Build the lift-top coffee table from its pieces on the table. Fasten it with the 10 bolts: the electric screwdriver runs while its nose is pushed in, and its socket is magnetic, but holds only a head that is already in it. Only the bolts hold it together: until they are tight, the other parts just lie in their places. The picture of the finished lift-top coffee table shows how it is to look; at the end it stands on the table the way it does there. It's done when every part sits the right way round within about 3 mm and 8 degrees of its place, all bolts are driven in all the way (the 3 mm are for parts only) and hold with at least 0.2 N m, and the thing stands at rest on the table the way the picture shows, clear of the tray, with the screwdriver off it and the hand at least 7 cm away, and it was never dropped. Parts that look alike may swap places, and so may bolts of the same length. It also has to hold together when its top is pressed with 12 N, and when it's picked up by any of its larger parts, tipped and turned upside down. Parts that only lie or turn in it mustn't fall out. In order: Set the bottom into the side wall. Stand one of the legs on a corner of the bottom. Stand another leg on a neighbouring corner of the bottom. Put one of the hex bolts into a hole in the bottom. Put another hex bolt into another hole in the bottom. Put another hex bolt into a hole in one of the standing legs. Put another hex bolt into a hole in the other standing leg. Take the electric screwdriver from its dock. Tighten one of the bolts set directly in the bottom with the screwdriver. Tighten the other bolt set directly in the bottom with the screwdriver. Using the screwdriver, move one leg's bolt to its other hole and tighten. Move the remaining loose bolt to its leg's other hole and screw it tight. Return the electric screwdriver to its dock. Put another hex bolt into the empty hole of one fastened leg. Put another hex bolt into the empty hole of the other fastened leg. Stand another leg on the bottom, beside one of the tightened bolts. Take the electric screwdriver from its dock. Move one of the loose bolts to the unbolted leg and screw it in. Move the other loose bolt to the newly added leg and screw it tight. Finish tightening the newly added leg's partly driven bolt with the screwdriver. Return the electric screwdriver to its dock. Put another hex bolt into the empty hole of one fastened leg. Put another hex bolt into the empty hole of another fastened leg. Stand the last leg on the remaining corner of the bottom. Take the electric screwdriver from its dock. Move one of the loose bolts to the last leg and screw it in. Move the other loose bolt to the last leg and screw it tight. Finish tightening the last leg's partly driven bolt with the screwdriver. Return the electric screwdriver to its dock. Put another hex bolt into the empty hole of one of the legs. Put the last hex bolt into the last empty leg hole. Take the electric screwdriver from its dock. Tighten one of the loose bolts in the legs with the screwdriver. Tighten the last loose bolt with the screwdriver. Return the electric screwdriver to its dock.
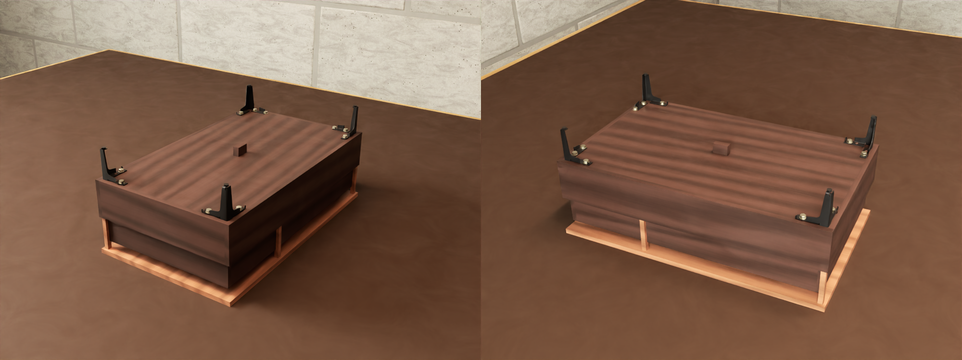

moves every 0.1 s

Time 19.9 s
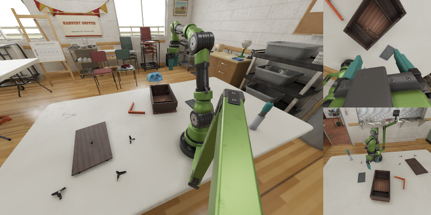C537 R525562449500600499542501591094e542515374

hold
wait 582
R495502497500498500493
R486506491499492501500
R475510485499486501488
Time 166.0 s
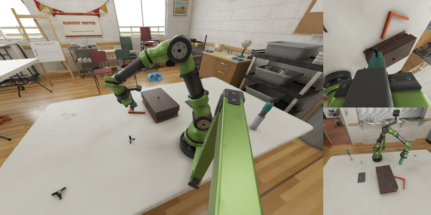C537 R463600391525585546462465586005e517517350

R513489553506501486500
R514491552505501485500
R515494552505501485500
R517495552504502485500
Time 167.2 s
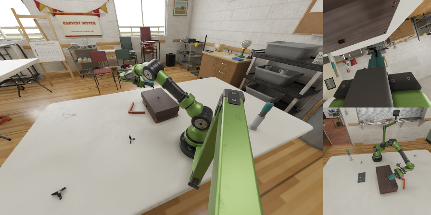C537 R486596454575546549453485587005e494543375

R525506544499504486500
R524507541499504487500
R521509537498503488500
R514516525499502492500
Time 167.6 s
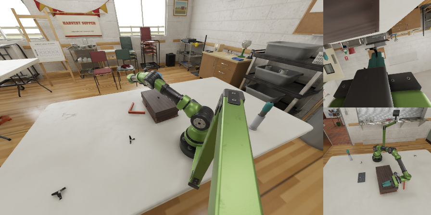C537 R498599474586529542457499590005e492561388

R506521512500500496500
R501515503
R500505500500500500500
hold
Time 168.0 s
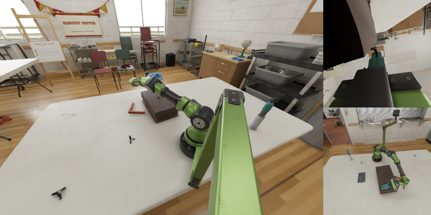C537 R500605477587525542457500590005e492567391

R500500500
hold
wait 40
R501505500
R502509500501501501500
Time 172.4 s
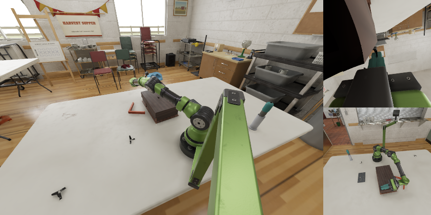C537 R500607477587526541457500590005e492568392

R502511500
R500509500
hold
hold
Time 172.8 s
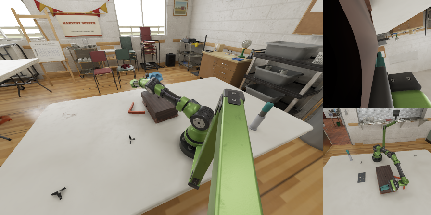C537 R500609477587526541458499591005e492570392

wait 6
R500500500500500500514
R500500500500500500506
hold
hold
hold
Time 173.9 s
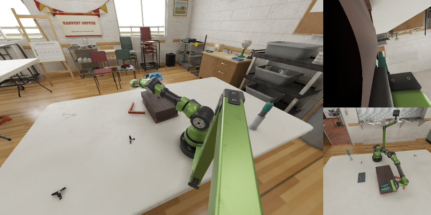C537 R500609477587526541458499591011e492569392

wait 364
R498498499
R491493496
R492487493500501501500
R508484491500504502500
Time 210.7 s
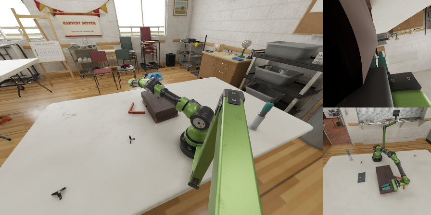C537 R498607475587527541458499591011e491569391

R527484489500509504500
R540490485500512506500
R547495481501514507500
R548498477501516508500e515468496
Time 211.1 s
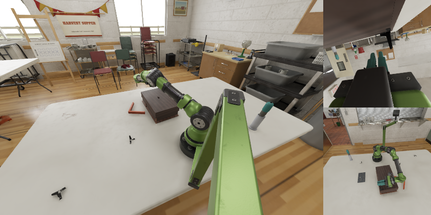C537 R510602470590532529471496596011e496555389

R548499475501517509500
R546500475502517509500
R545500474502517509500
R544501473503517510500
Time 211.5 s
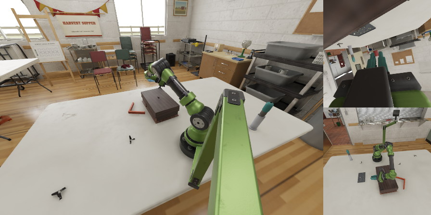C537 R533602458589545505499491600011e504542388

R544502472504518510500
R542503471504519510500
R541504471505519510500
R540505470506519511500
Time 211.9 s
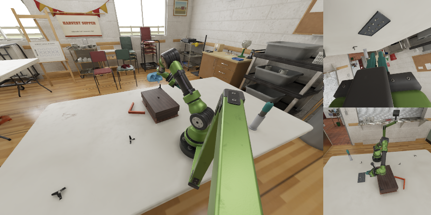C537 R550603447581557488524487596011e516531386

R540506468507520511500
R539506467507521510500
R537506466508521510500
R535507466509522510500
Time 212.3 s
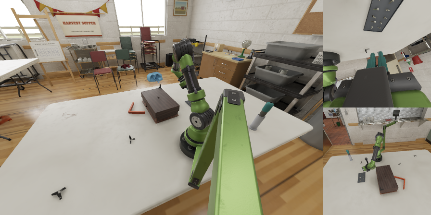C537 R567605433565571472553483583011e528522382

R533507467510523510500
R532507467510523510500
R532507466511524510500
R532508465512525509500
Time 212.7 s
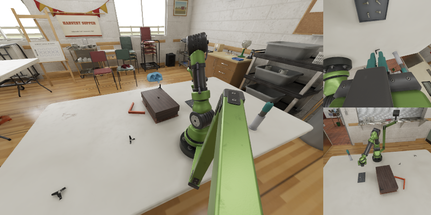C537 R581609418542584466580483557011e540516375

R532509464512526509500
R530510464512527509500
R529512465512528509500
R527512466512528508500e514497491
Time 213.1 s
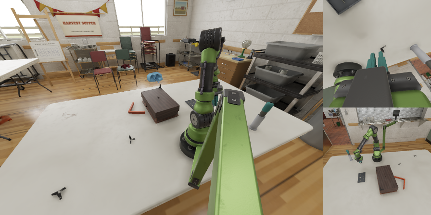C537 R596614401514595472599489512011e550512368

R524513467512528507500e509499498
R521517470511525506500e507503508
R517521476508520505500e507507519
R510524487505510502500e505510527
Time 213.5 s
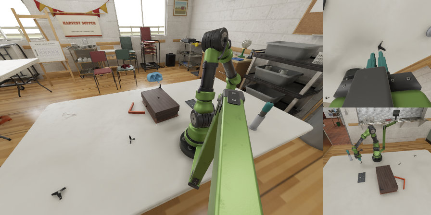C537 R605621388496599486597500474011e554514371

R503522496502503500500
R500512499
hold
hold
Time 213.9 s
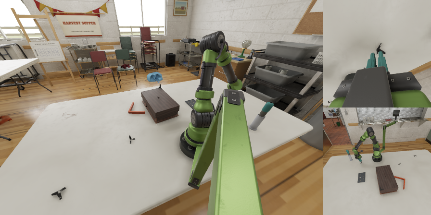C537 R606627387496599487596501472011e555516377

hold
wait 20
R500501500
R500506500
R499512499499500501500
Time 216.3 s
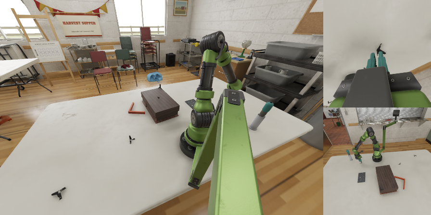C537 R606627387496599488596501472011e555516377

R499516497
R499518497
R500515498
R500511499
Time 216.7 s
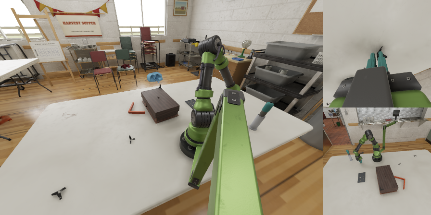C537 R605634386495599486596501472011e556521385

R500507499
R500503499500500500489
R500500500
hold
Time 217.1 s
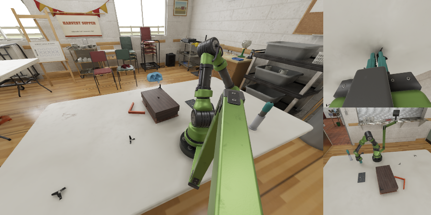C537 R606637385495599487596501472011e556522388

hold
hold
hold
hold
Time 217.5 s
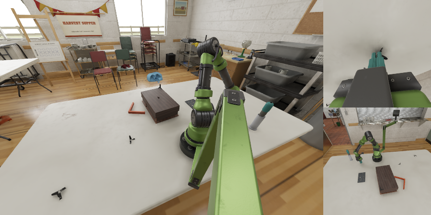C537 R605636386495599486596501472004e556522388

hold
hold
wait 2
Re497502503
hold
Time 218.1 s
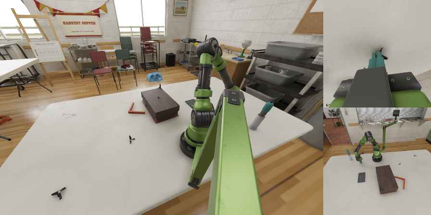C537 R606636386495599486596501472004e555523388

hold
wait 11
R500500500
R500491501e493497497
R500479502e485495494
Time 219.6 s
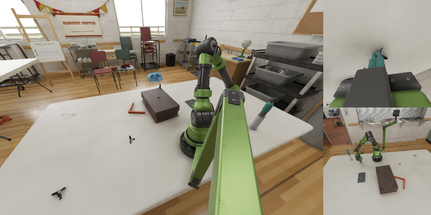C537 R606634386495599487596501472004e554522388

R495474512498497501500
R489474524496494502500
R484476533495492502500
R480477538495492502500
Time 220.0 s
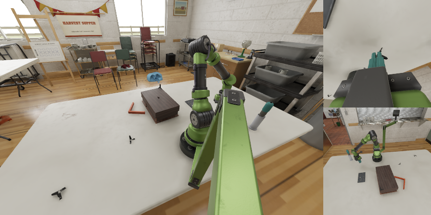C537 R602624395494598482598502479004e545521385

R475481540494491502500
R471484540494491502500
R468488538495492501500
R466490537496492500500
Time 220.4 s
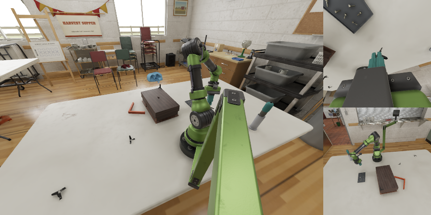C537 R590616412495596473600502491004e538523387

R463490536497492500500
R462490534497493500500
R461491531498493499500
R461493530499494499500
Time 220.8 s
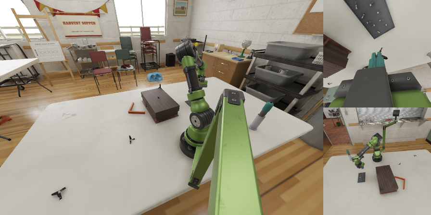C537 R571612428501595468600501504004e531525388

R459493528500494499500
R455492526501495499500
R454492523501496499500e481508499
R454493522502496499500
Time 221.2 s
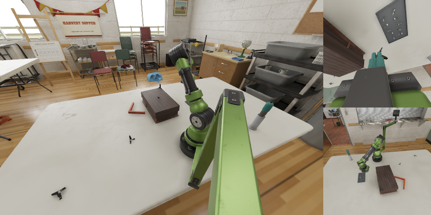C537 R552608439505595469599499511004e524528388

R454494522503497499500
R453494521503498499500
R452494519504499500500
R451493516505499501500
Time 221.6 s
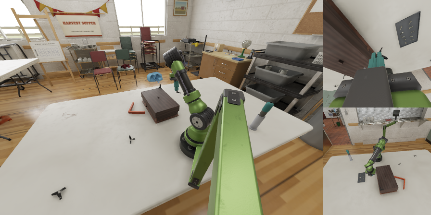C537 R532606448507596474599497514004e517532388

R450491513506500502500
R448491511506502502500e484507494
R450494509506503503500
R453498507506503503500
